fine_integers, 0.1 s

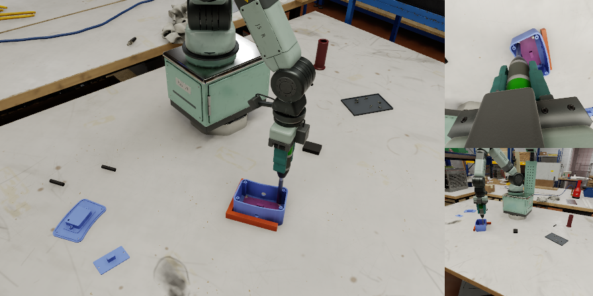R 401 -125 161, 0 0 -100, 40 -92 0, 35. Camera 875 -688 816, -59 48 -65, 63 78 0
40111,-12545,16120,-30727,-6430,-71,3464

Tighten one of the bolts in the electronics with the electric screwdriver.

40296,-12552,16220,-30735,-6432,-76,0
